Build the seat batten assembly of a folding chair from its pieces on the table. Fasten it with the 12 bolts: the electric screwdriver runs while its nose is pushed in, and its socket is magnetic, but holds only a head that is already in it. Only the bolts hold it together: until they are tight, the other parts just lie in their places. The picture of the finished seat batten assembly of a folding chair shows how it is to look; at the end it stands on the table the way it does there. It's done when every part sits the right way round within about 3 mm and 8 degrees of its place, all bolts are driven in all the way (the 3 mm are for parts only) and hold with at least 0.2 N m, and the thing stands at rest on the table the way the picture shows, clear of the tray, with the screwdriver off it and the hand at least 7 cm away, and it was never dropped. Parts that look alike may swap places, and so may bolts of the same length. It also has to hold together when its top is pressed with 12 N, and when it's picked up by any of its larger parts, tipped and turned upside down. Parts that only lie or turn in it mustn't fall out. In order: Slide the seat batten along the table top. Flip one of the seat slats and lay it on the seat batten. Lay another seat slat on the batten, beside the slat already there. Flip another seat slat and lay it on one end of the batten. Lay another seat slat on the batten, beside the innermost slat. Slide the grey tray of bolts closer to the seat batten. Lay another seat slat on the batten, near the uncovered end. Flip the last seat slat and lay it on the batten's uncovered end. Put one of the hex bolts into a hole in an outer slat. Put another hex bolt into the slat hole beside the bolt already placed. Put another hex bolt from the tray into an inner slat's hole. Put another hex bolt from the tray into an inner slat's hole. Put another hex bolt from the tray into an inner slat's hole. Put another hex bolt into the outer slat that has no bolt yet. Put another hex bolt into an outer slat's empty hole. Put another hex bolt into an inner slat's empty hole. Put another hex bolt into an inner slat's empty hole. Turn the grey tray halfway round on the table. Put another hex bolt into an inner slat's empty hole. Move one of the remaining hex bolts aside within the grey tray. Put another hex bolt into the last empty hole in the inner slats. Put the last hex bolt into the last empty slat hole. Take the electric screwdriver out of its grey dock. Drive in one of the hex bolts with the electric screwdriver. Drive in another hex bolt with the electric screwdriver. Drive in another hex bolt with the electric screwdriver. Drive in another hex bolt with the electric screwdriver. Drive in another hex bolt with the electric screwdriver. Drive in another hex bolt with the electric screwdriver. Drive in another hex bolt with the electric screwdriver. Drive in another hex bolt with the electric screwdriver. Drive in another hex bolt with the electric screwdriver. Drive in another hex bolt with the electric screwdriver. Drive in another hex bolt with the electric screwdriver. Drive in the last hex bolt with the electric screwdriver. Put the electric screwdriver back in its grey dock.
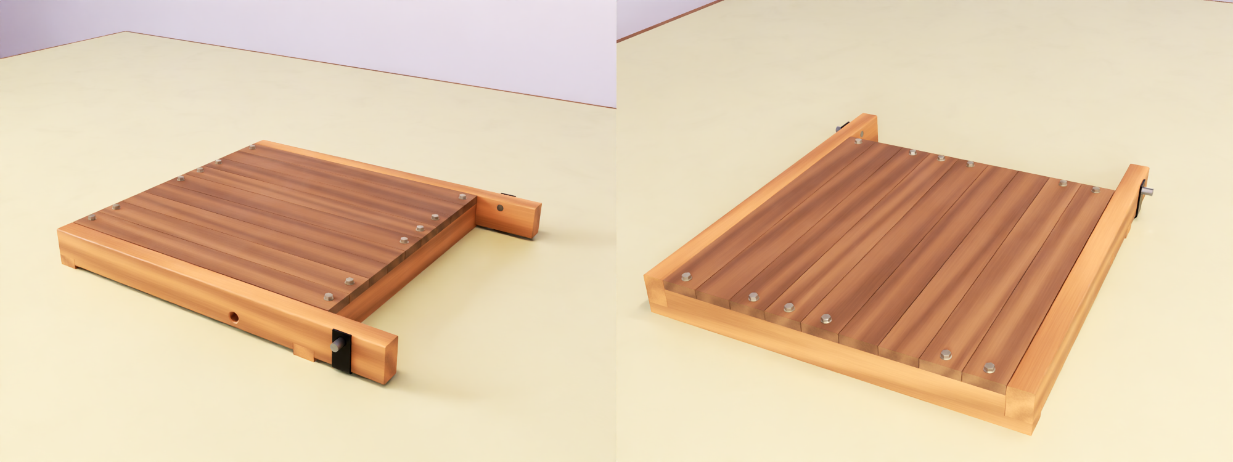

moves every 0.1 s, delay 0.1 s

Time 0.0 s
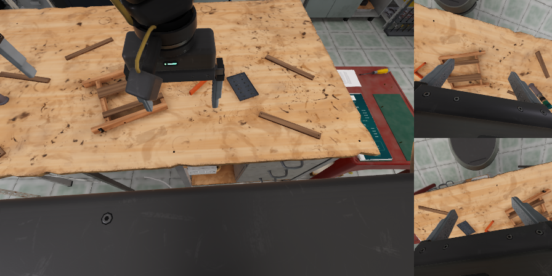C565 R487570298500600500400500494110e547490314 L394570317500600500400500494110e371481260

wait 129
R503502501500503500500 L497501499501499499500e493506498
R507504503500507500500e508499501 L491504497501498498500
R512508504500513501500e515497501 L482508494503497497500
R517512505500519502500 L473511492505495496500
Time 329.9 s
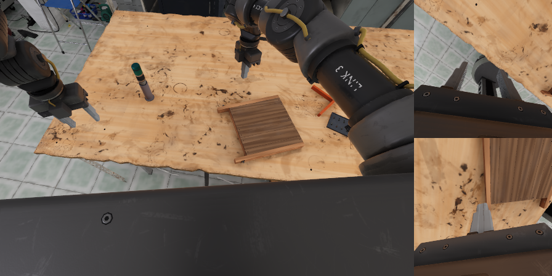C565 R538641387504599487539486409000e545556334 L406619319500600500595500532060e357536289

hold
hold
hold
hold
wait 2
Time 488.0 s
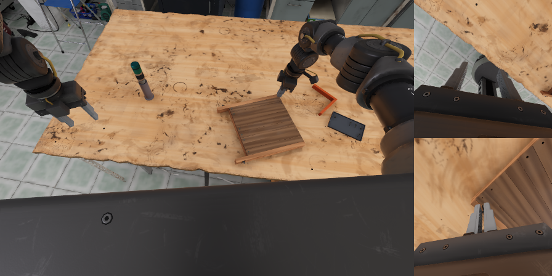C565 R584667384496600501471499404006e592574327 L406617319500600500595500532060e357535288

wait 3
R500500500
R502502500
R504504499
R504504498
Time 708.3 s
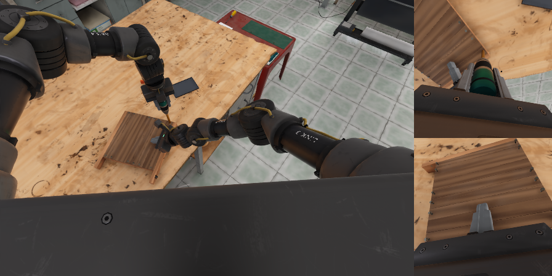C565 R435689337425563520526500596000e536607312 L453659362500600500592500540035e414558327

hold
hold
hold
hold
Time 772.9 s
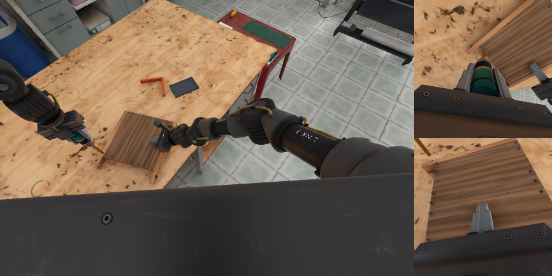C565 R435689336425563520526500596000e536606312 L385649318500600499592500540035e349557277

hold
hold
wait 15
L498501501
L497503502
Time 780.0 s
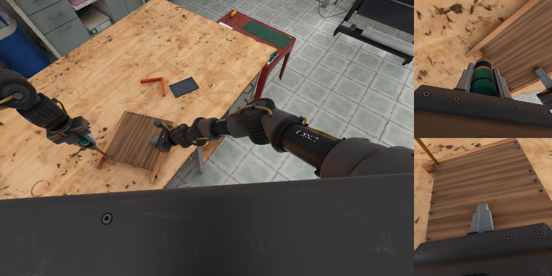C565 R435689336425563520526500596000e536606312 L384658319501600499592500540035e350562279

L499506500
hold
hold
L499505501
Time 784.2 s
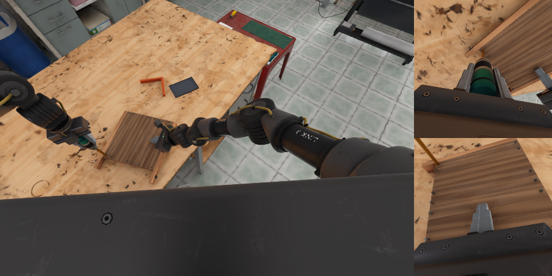C565 R435689336425563520526500596000e536606312 L384658319501600499592500540035e351577273

L500499501e499494502
L503493501
L507487500e498486505
L512482498e498481507
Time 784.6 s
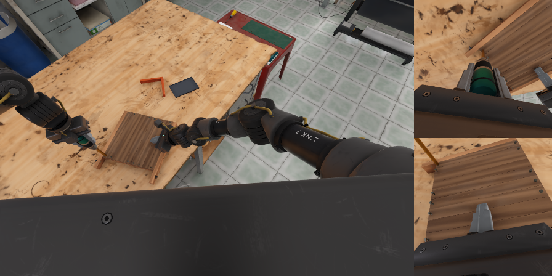C565 R435689336425563520526500596000e536606311 L386655319500600499592500540035e351574274

L514481496e498480507
L514485495e500485507
L511489497
L506495499
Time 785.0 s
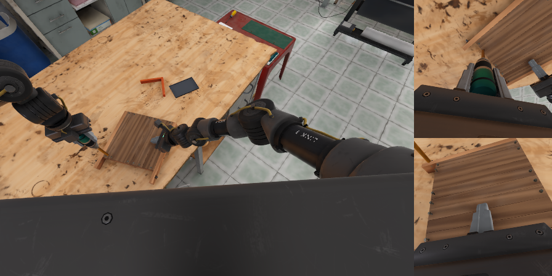C565 R435690336425563520526500596000e536607311 L391649317500600499592500540035e350568277

L502499500
hold
hold
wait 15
L499503502
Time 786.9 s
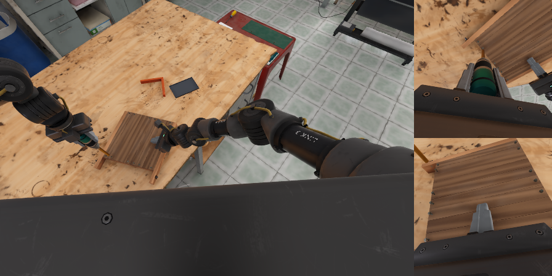C565 R435690336425563520526500596000e536607311 L392649317500600499592500540035e351568277

L498506503
L498507502
L499506501
L500505501
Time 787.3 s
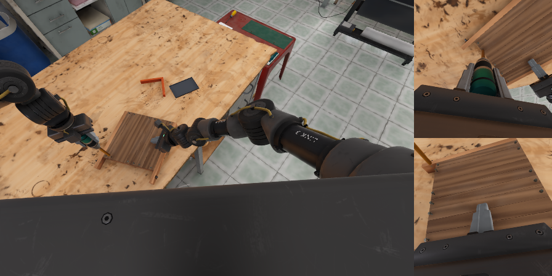C565 R435690336425563520526500596000e536607311 L391652317500600499592500540035e351569277

L500505501
L500505501
L500505501
L500505501
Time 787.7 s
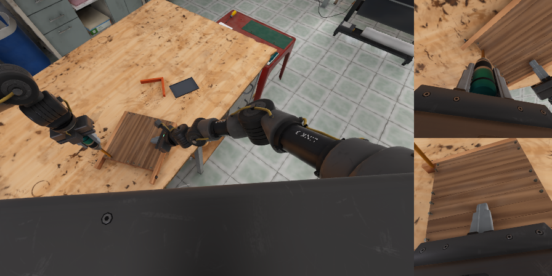C565 R435690336425563520526500596000e536607311 L391654317500600499592500540035e351570277

L500505501
L499505501
L499505501
L500506501
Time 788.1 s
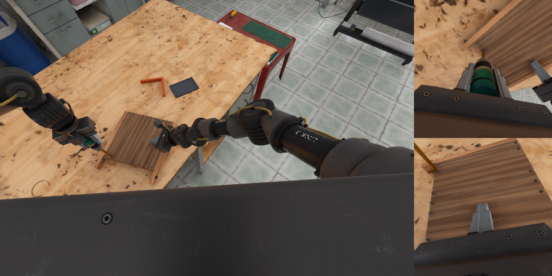C565 R435690336425563520526500596000e536607311 L391656317500600499592500539035e351571277

L500506501
hold
L499504501
hold
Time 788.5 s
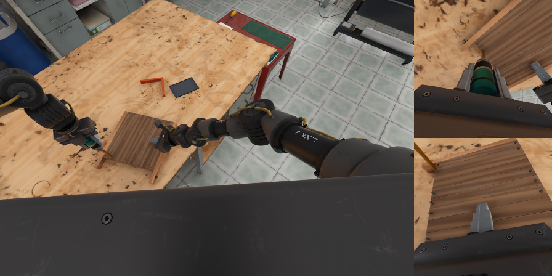C565 R435690336425563520526500596000e536607311 L391657317500600499592501540035e351572277

L500504501
L500504501
L500505501
hold
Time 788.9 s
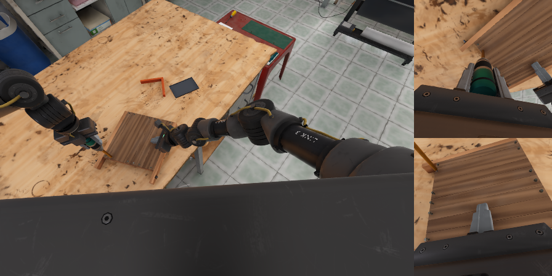C565 R435690336425563520526500596000e535607311 L391657317500600499592501540035e352572278

hold
hold
L500505501
hold
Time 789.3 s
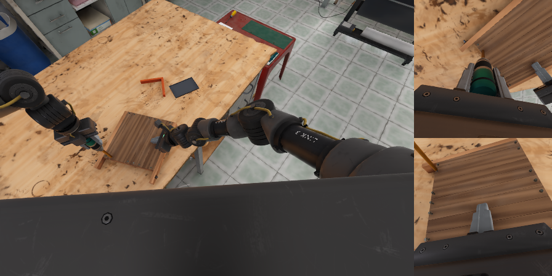C565 R435690336425563520526500596000e536607311 L391658317500600499592501540035e352572278

hold
hold
L500505501
hold
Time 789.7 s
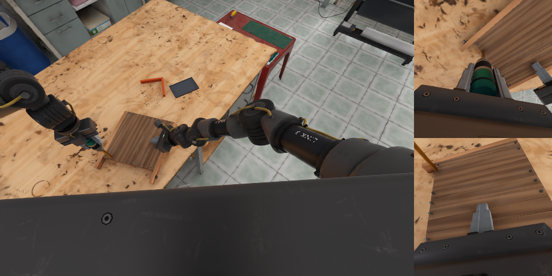C565 R435690336425563520526500596000e535607311 L391658317500600499592501540035e352572278

hold
hold
L500505501
hold
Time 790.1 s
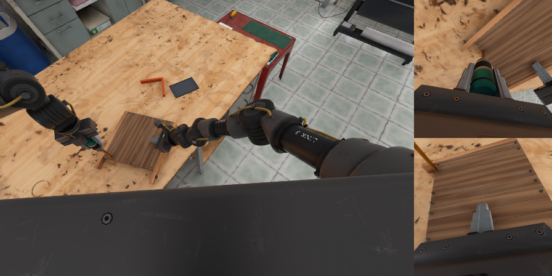C565 R435690336425563520526500596000e535607311 L391658318500600499592501540035e352572278

hold
hold
L500505501
hold
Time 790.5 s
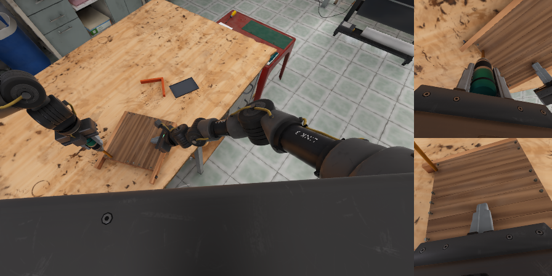C565 R435690336425563520526500596000e535607311 L391658318500600499592501540035e352573278

hold
L500505500
hold
hold
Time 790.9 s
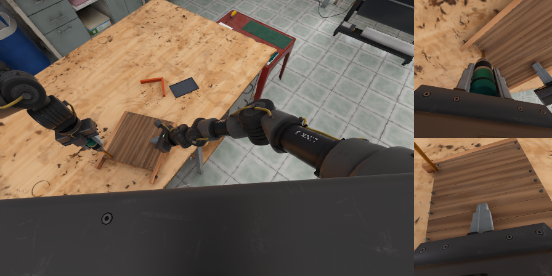C565 R435690336425563520526500596000e535607311 L391658317500600499592501540035e352573278

L500505501
hold
L500505501
hold
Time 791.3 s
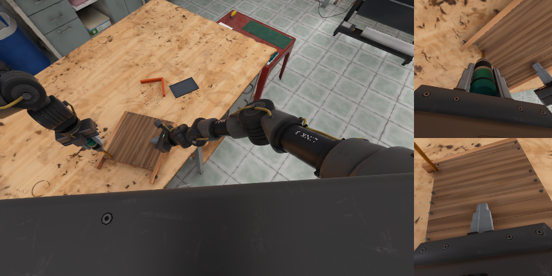C565 R435690336425563520526500596000e535607311 L391658317500600499592501540035e352573278

hold
L500505501
hold
L500505501
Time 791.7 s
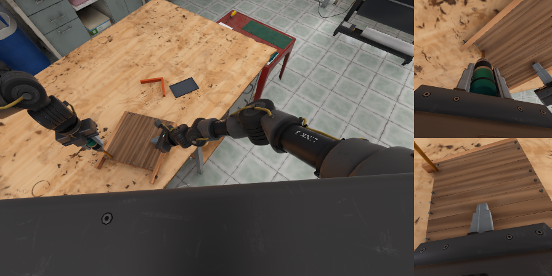C565 R435690336425563520526500596000e535607311 L391659318500600499592501540035e352573278

hold
hold
L500505501
hold
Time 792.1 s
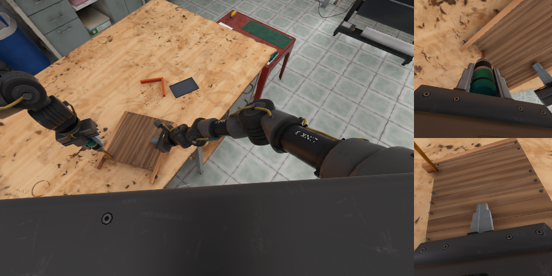C565 R435690336425563520526500596000e535607311 L391659318500600499592501540035e352573278

L500506501
hold
L500505501
hold
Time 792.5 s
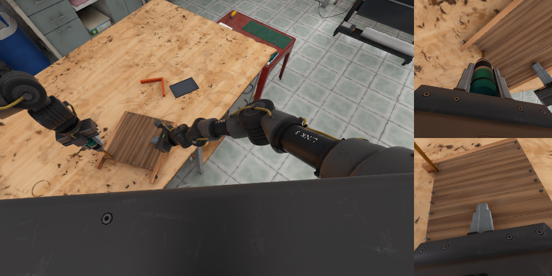C565 R435690337425563520526500596000e535607312 L391659318500600499592501540035e352573278

hold
hold
hold
hold
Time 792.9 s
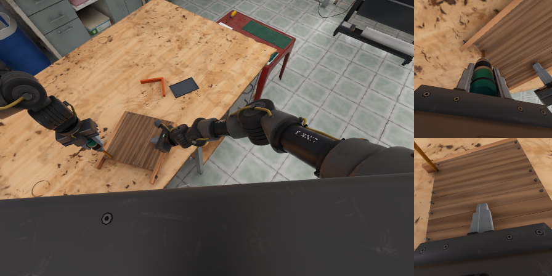C565 R435690336425563520526500596000e535607311 L391659318500600499592501540035e352573278

hold
Le502521491
hold
hold
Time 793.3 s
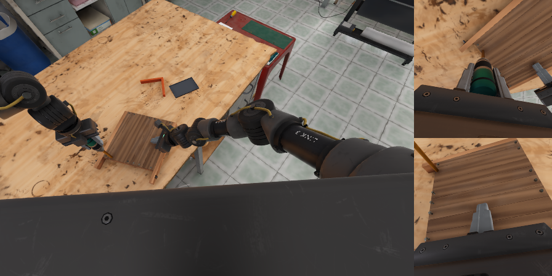C565 R435689336425563520526500596000e536607312 L391659317499600499592501540035e352578276

hold
hold
hold
hold
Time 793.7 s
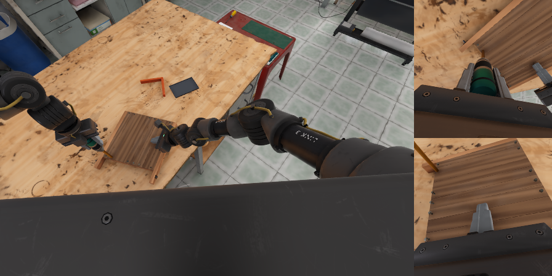C565 R435689336425563520526500596000e536607312 L391659318500600499592501540035e352578276

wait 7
L500503501
L501500501e499496500
L502496502
L505492502e498489504
L513488500e499486508
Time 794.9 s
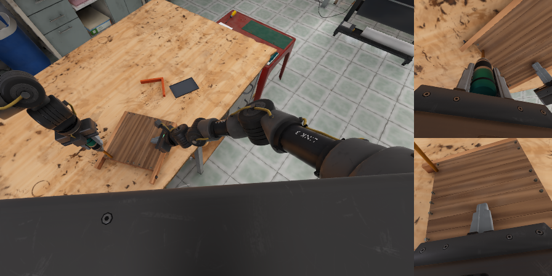C565 R435690336425563520526500596000e536607311 L391658317499600499592501540035e353577276

L522483497e501483511
L529485492e505485517
L533487491e509487522
L532491491e511491522
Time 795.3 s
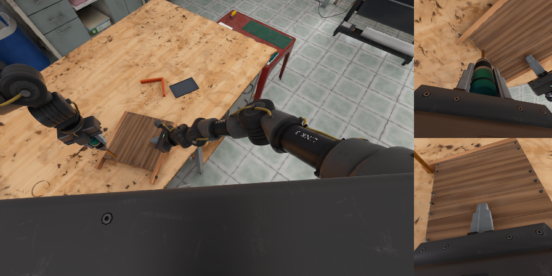C565 R435689336425563520526500596000e536607312 L401652315500600499592500540035e354569284

L528493493e512493520
L519496495e509494515
L511498497
L505499499
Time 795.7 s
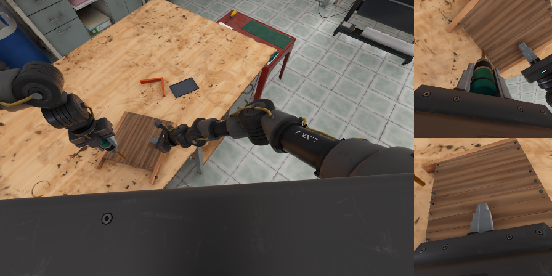C565 R435689336425563520526500596000e536607311 L411649312500600499592500540035e358567290

hold
hold
hold
hold
hold
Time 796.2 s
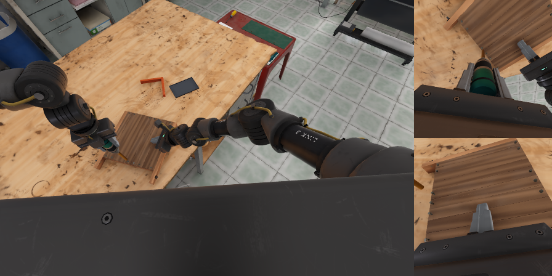C565 R435689336425563520526500596000e536607311 L412649312500600499592500540035e359567290

hold
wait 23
L499501501
L497503501
L495505501
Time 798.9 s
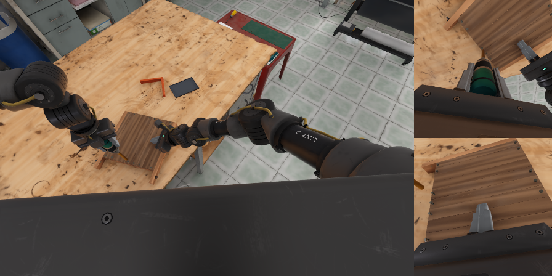C565 R435689336425563520526500596000e536607311 L412650312500600499592500540035e358568290

L496506501
L499506501
L500505501
L500505502
